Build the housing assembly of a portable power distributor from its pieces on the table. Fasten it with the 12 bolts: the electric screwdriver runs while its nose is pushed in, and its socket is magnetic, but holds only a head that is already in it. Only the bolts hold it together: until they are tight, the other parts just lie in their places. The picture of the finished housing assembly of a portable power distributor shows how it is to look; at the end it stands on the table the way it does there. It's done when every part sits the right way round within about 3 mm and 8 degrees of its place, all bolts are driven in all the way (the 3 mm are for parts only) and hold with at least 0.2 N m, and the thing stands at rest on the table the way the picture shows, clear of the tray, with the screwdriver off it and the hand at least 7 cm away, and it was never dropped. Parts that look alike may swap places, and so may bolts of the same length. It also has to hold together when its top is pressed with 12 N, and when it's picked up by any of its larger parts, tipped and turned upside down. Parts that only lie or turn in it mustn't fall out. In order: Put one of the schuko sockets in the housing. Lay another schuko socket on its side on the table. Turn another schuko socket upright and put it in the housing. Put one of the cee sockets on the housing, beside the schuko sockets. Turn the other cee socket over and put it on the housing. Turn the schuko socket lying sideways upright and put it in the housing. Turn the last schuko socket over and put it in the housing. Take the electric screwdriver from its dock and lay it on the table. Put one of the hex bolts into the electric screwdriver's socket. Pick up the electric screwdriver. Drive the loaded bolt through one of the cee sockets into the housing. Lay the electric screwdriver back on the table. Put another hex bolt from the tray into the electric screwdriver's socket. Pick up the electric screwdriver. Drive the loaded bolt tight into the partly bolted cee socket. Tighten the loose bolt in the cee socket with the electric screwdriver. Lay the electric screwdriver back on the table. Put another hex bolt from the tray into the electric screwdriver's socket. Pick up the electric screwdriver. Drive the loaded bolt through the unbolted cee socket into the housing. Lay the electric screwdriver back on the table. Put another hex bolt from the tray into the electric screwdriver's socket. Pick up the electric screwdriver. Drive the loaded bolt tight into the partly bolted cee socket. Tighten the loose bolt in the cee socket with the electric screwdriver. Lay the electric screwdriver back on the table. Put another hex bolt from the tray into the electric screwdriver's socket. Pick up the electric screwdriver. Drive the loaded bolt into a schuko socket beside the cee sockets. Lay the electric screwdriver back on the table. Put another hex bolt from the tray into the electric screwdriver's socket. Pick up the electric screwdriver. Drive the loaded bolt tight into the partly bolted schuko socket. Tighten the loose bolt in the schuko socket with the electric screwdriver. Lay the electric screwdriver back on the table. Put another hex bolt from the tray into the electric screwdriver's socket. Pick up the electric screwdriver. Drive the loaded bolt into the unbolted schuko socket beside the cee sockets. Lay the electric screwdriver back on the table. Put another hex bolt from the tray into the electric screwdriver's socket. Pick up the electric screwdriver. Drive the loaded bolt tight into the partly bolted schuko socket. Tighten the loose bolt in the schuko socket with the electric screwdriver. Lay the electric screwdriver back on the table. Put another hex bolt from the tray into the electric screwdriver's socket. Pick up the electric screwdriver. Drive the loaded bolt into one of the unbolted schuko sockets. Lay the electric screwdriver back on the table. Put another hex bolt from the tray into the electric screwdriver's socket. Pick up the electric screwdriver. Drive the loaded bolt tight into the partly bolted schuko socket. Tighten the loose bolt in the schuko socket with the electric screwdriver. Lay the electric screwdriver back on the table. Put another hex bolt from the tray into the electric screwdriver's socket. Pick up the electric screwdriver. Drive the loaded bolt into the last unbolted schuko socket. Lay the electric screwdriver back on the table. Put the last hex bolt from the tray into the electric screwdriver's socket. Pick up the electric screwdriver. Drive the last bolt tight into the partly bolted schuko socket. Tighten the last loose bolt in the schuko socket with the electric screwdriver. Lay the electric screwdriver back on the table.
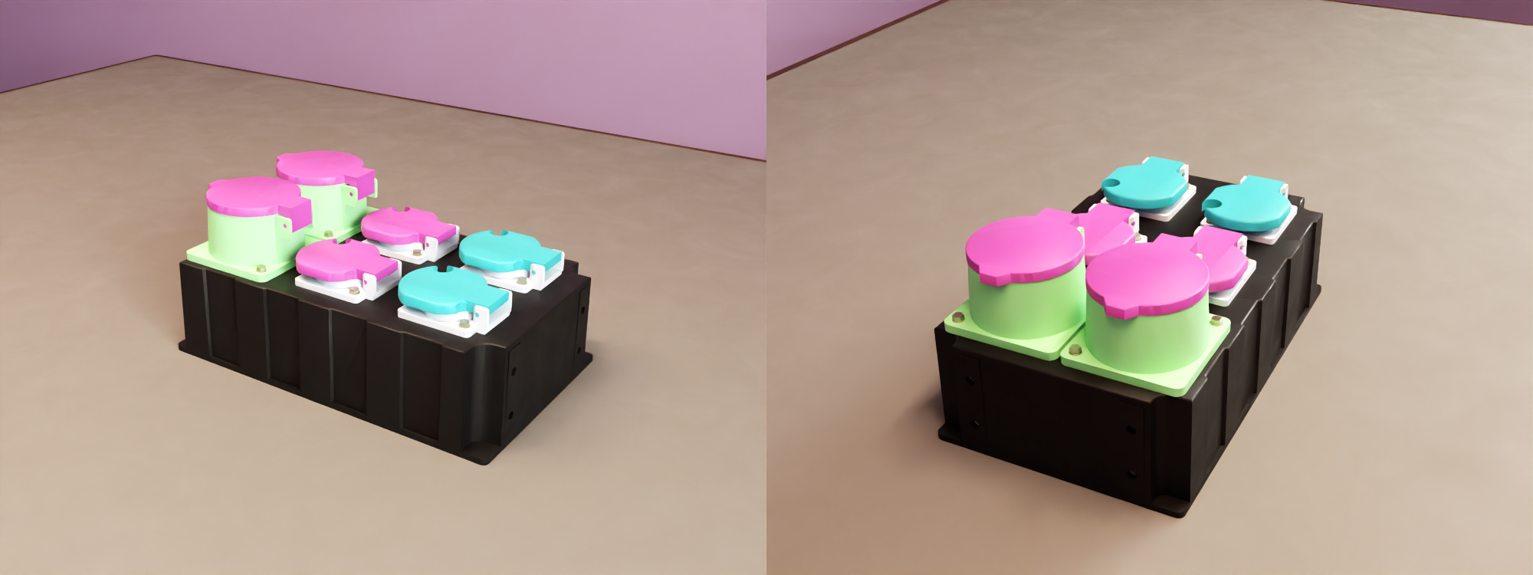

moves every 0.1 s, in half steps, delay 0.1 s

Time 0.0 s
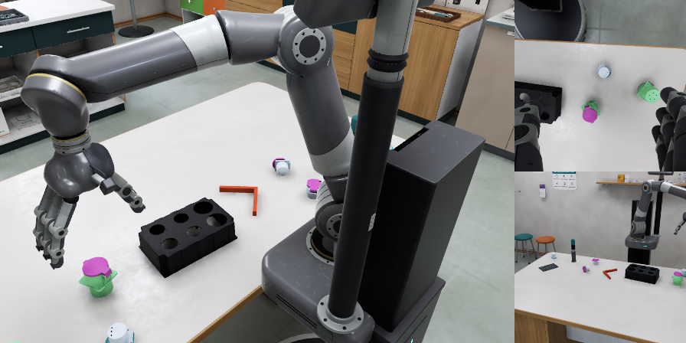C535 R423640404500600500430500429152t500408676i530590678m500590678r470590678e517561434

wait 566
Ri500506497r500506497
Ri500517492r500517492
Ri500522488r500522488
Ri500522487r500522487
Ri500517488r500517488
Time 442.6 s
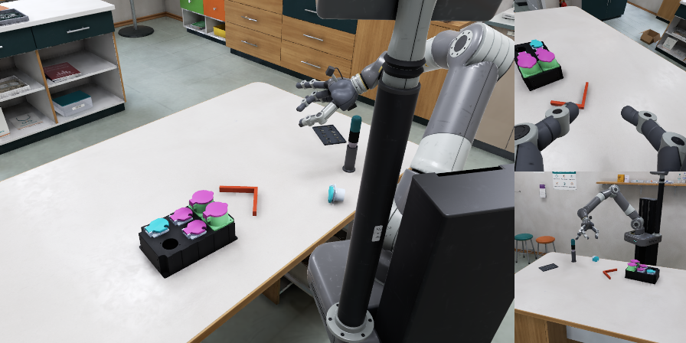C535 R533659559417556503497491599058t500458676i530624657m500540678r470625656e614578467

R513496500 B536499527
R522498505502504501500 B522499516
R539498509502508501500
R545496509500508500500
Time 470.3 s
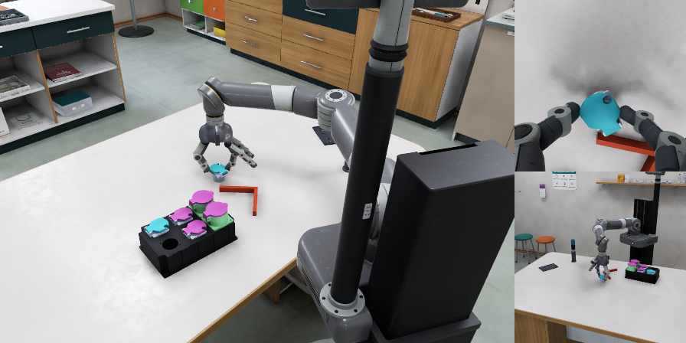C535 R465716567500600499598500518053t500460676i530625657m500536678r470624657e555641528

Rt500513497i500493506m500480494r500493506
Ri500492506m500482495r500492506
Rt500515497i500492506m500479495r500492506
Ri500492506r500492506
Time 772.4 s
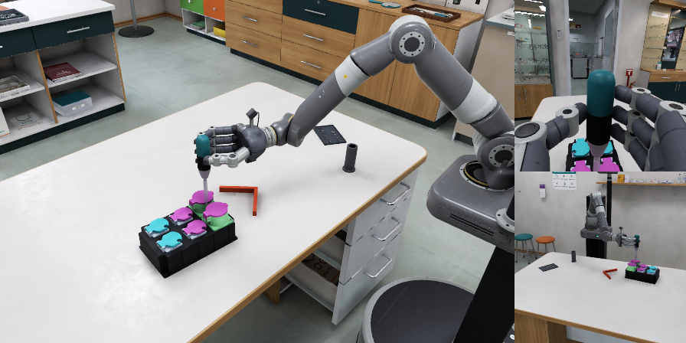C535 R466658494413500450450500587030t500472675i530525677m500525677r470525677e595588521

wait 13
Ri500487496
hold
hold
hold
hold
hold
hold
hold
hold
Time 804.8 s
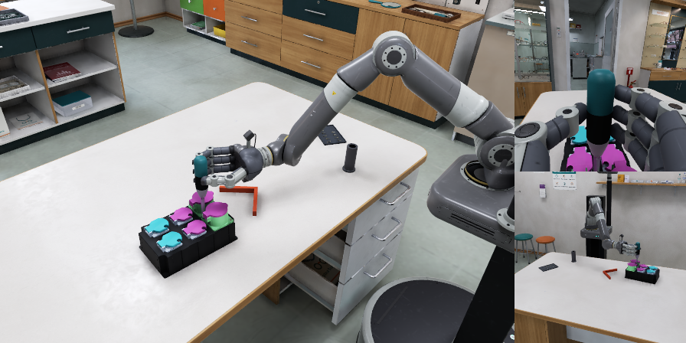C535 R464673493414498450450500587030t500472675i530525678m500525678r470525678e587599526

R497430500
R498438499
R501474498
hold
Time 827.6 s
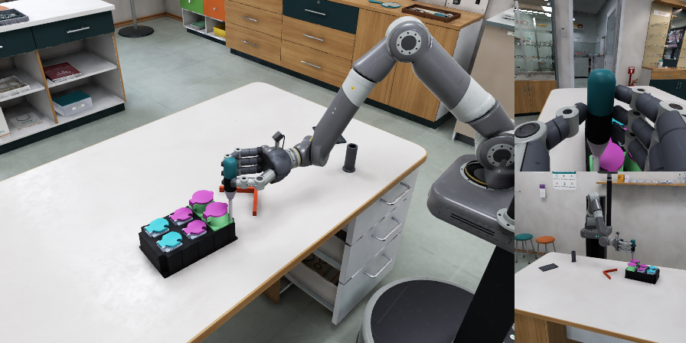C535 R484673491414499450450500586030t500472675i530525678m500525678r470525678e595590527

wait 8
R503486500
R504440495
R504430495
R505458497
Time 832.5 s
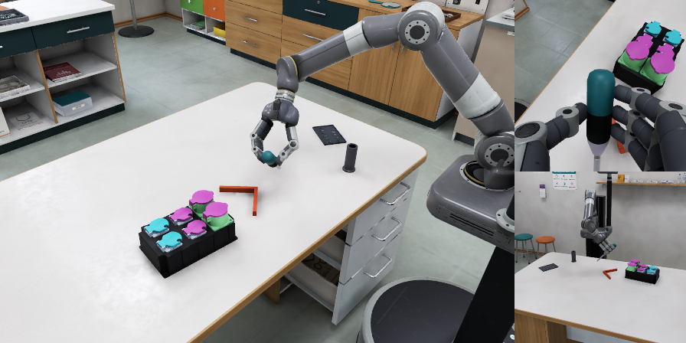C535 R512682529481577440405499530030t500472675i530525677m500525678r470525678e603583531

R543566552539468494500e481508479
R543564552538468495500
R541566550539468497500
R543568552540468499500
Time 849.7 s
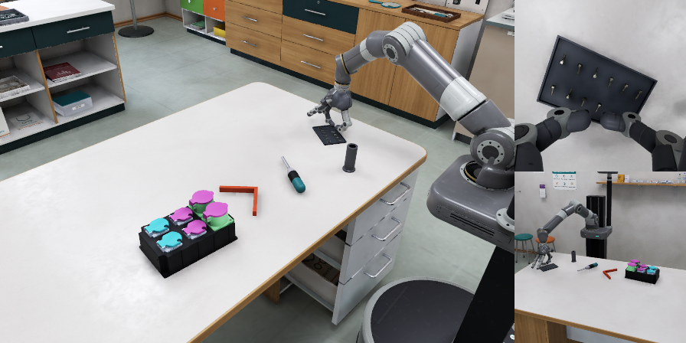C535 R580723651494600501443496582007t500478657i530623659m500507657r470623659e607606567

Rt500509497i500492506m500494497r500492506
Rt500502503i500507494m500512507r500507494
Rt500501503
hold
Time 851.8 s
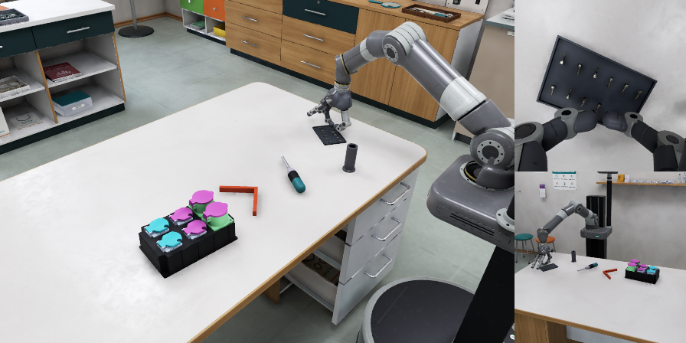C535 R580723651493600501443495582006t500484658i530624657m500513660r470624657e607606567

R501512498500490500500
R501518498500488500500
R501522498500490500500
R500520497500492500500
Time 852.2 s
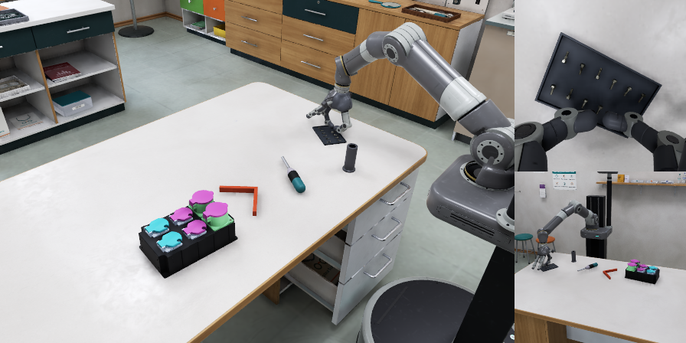C535 R580725651493600501437495578006t500484658i530624657m500513660r470624657e608607568

R498516499
R500510500
R499506502
hold
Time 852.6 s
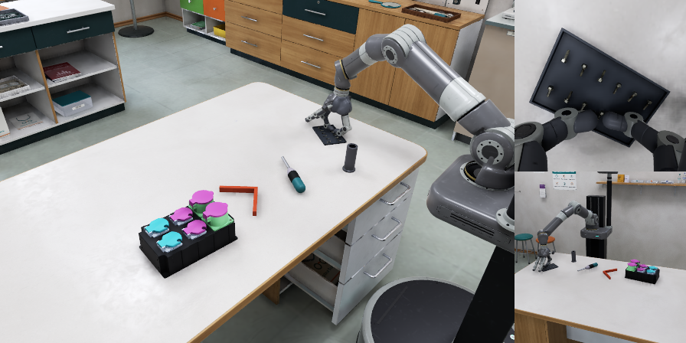C535 R580728650493600500435496576005t500485657i530624657m500513660r470624657e608608569

hold
Rt500499501
hold
Rt500499502
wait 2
Rt500499502
Rt500502501m500497500
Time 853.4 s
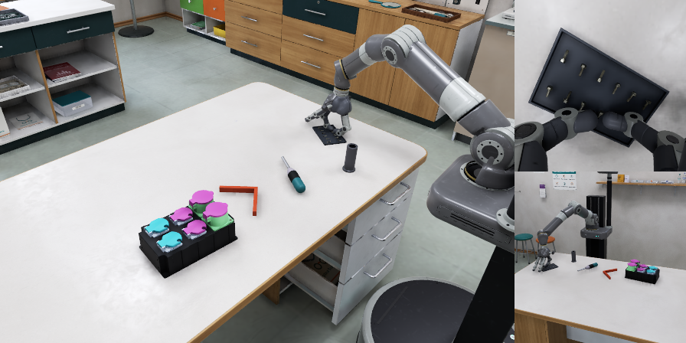C535 R580728650494600500436496576005t500485657i530624657m500513660r470624657e608608569

Rt500504501m500495500
Rm500495500
Rt500504501m500496500
R500506500t500503501
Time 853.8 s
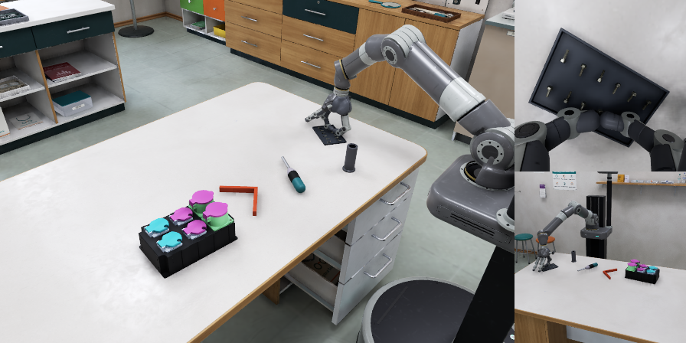C535 R580728650494600500436496576000t500488657i530624657m500509660r470624657e608608569

Rt500502499i500499500m500494497r500499501
Rt500506496i500496504m500487492r500496504
Rt500510493i500493506m500481487r500492507
Rt500509495i500492506m500485491r500491507
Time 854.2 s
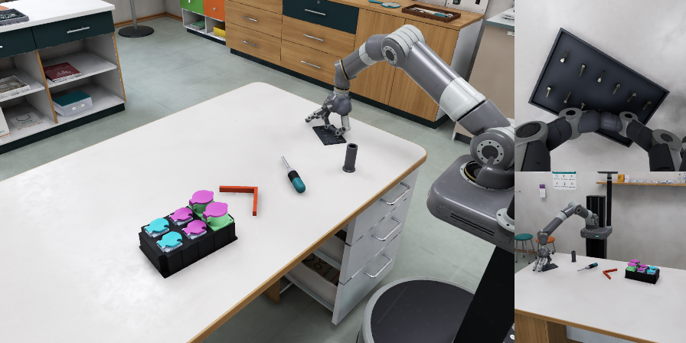C535 R580728650493600500435495576000t500489657i530622659m500507659r470622659e608608569

R500500500t500506497i500492506m500488494r500492506
R498496499t500504498i500492506m500492496
R498488499t500501499i500493505m500496498r500496503
R501482498t500501499i500497502m500497498r500498501
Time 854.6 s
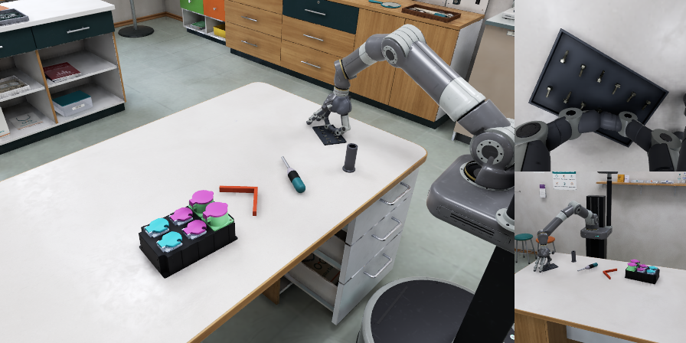C535 R580728650493600500435496576000t500489657i530612667m500506660r470613666e608608569

R503486500i500502499r500500499
Ri500504497r500502498
Ri500503497r500503498
Ri500505496
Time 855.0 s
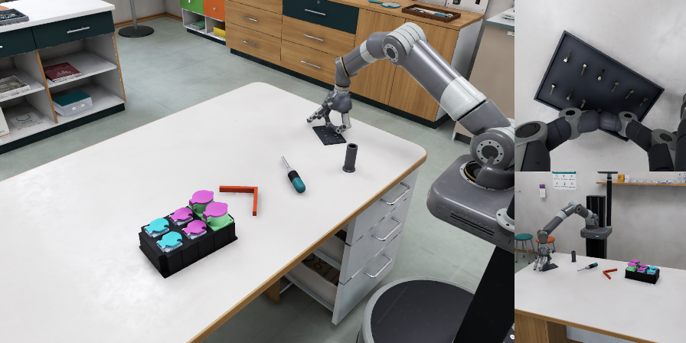C535 R580725650493600500436495576000t500489657i530612667m500506659r470613666e608607568

Rr500502499
Rt500502499i500509493
hold
hold
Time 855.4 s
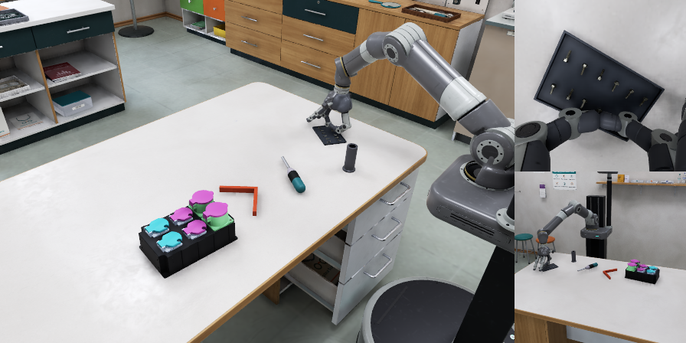C535 R580725650493600500436495576000t500489657i530616664m500506659r470615665e608607568

hold
hold
Rt500502499
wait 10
Rm500497499
hold
hold
Rt500503499
hold
hold
Rm500496498
hold
hold
hold
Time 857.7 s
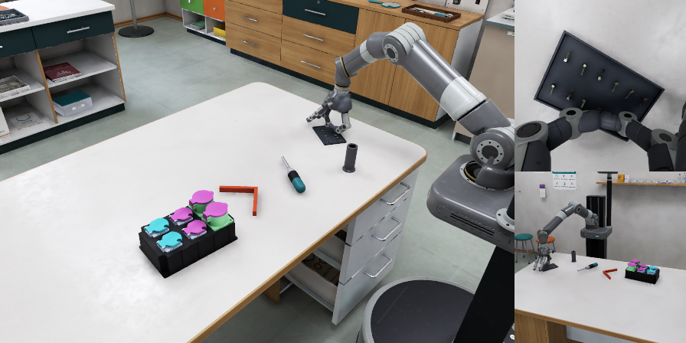C535 R580725650493600500436495576000t500490658i530616664m500506660r470615665e608607568

hold
hold
hold
hold
hold
hold
hold
hold
hold
hold
hold
hold
hold
hold
Rt500503498
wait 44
Rm500497499
hold
hold
hold
hold
R498498499
R494494498500498500500i500502498r500499500
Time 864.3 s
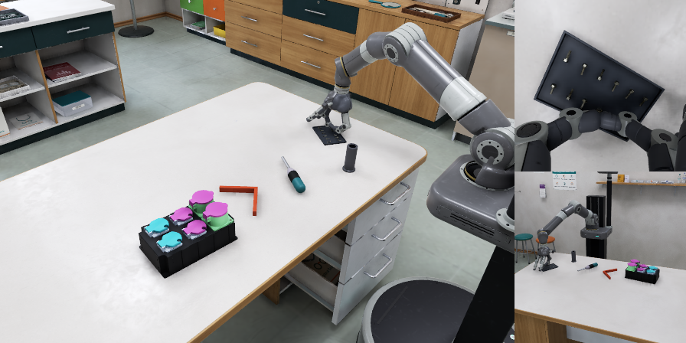C535 R580725650493600500436495576000t500490658i530617664m500506660r470615665e608607568

R488492493501494498500i500501499r500498501
R475490479501486498500r500497502
R460490467500478500500i500500499r500495503
R445488454500468500500i500499500r500493505
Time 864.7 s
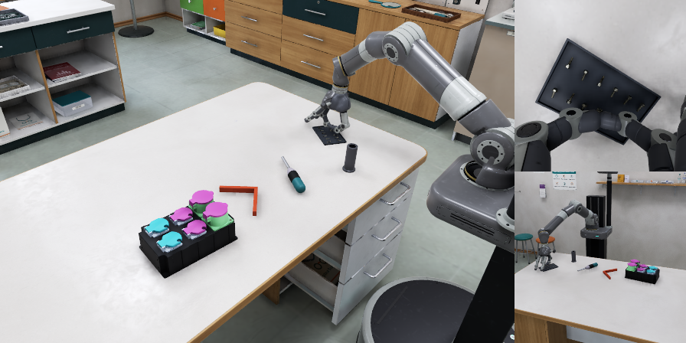C535 R576724647494600500430495571000t500490658i530615665m500506660r470613666e607605565

R434490442501462498500i500499500r500493505
R422490432501458498500r500495503
R417490428501456498500t500502498m500498499
R416492432501456498500i500506495r500500499e474494463
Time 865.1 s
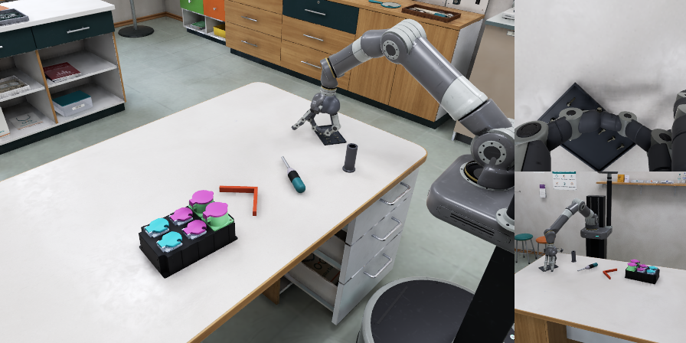C535 R561721634494600500412495547000t500490658i530608670m500506660r470605671e603601558

R415492434502456501500i500507495r500503498
R417494431502456501500t500502499i500508494m500499500r500504498
R420496428502456501500i500508494r500504498
R423498430500454500500
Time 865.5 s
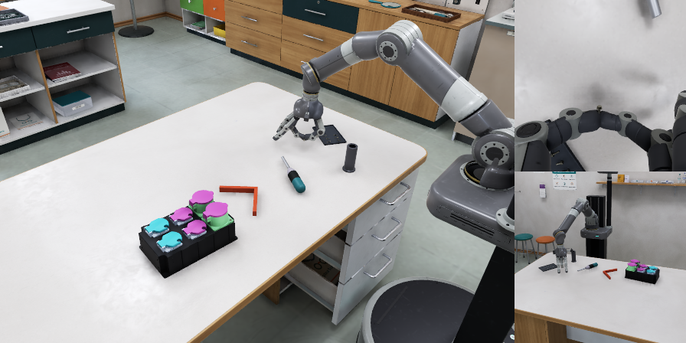C535 R545720620494600499402495519000t500489657i530610669m500506660r470607670e599601552

R428502437500456500500r500502499
R434508442502462501500i500506496r500502499e474516475
R441512448502470501500r500502499
R458516460502478501500r500501499
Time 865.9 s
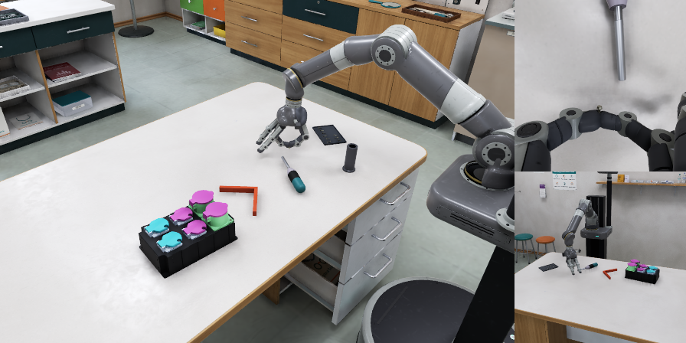C535 R529720606495600498401495486000t500490658i530613667m500506660r470611668e594603547

R475516474502484501500
R491514489
R497512497
hold
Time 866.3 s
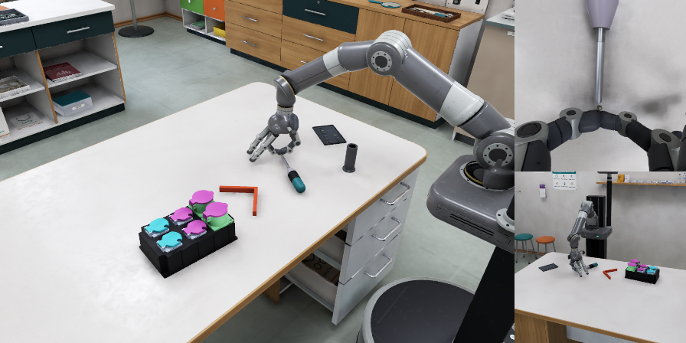C535 R522724600495600499404495474000t500490658i530617664m500506660r470611667e591605545

Rr500501500
hold
hold
Rr500500499
Rr500501499
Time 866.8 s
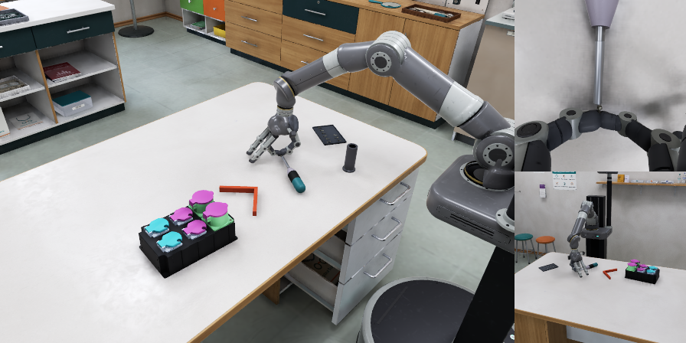C535 R522725600494600499404494474000t500490658i530617664m500506660r470613667e591606545

Rr500500499
hold
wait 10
R501500498499498502500
R501500496499496502500
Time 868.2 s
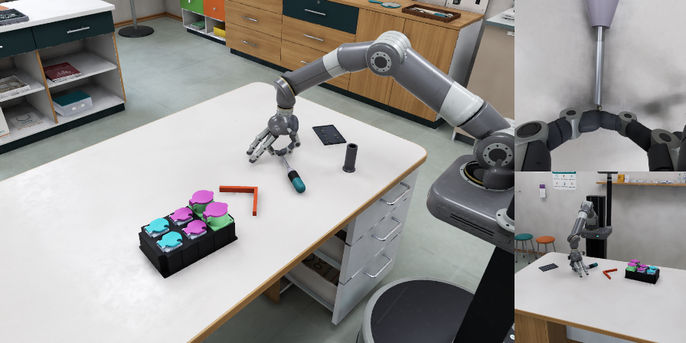C535 R522725600494600499404494474000t500490658i530617664m500506660r470612666e591606545

R504500495499496502500
R505500494
R504498495
R501498496
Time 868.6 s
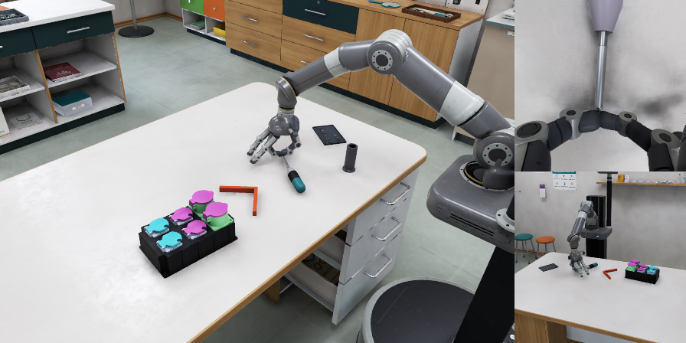C535 R523725599493600498404493472000t500490658i530617664m500506660r470612666e592604545

R501500496498500506500
R503498497496500515500
R503498500496500517500
R503500500496500517500
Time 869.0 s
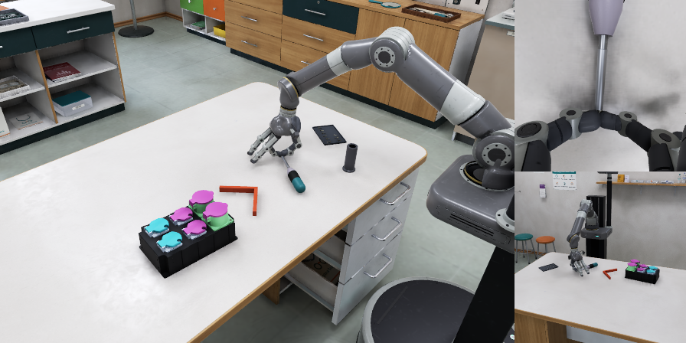C535 R523725598487599496405486472000t500489658i530617664m500506660r470612666e595601548

R501500498497500513500
hold
R499498502
R499498504
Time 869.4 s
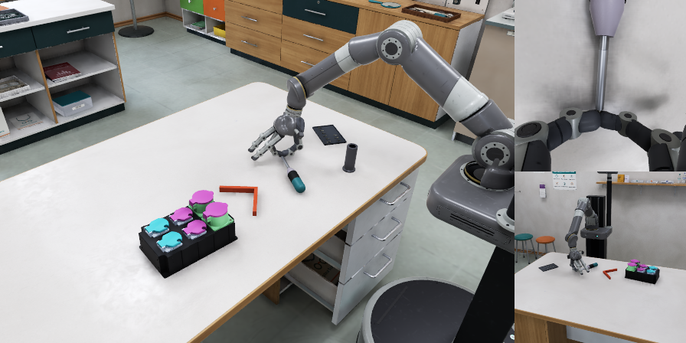C535 R523725598480598494406479472000t500489658i530617664m500506660r470612666e598599550

R499498510
R498498512
R498500509
R499502504
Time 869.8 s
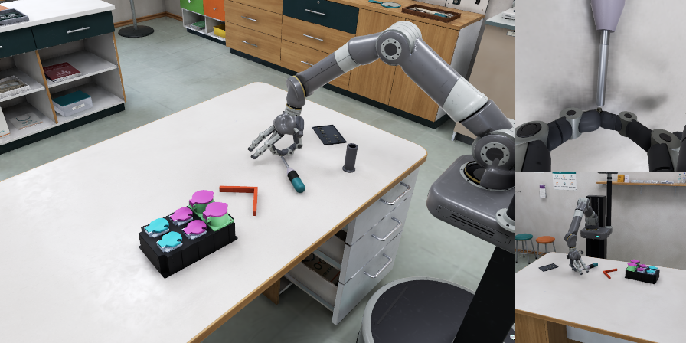C535 R523724600480598494406479472000t500489658i530617664m500506660r470612666e598600550

hold
R499500502
hold
hold
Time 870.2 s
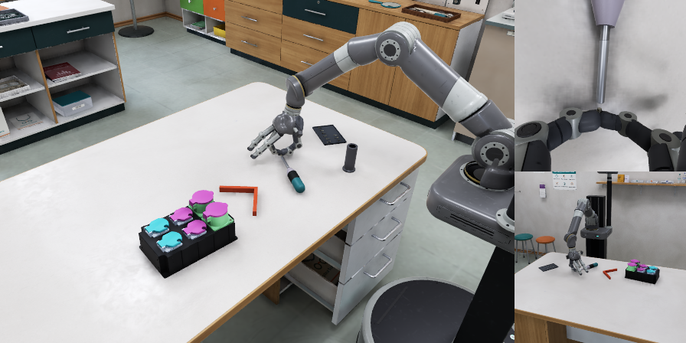C535 R522724600480598494406479472000t500489658i530617664m500506660r470612666e598601551

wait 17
R501500498
R501502496499500502500
R501502493
R502500491499500502500
R503500490
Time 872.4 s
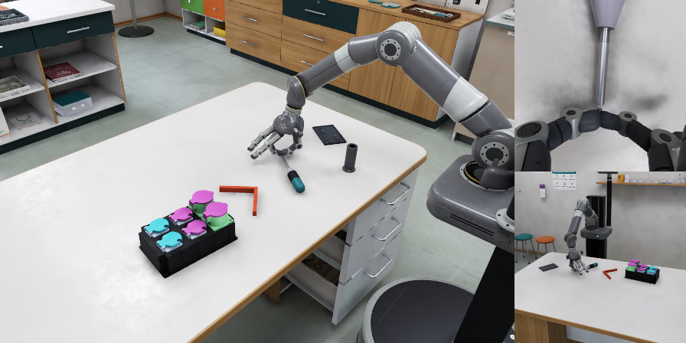C535 R522725599479598494406478472000t500489658i530617664m500506660r470612666e598600551

R504500493
R501500496
R500500494
R500500494500500497500
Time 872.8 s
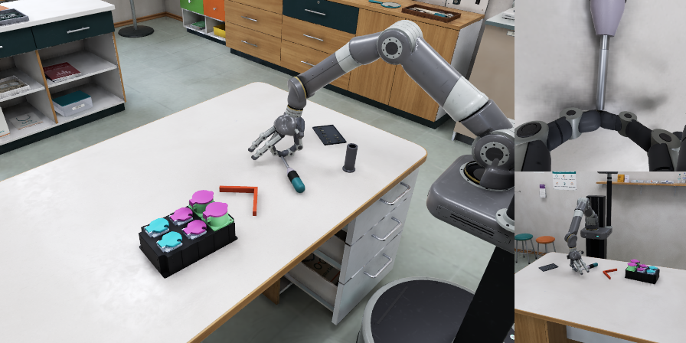C535 R523725598478597494407478473000t500489658i530617664m500506660r470612666e599599551

R501500496503500490500
R500500497506500484500
R498500496504500483500
R498500499504500485500
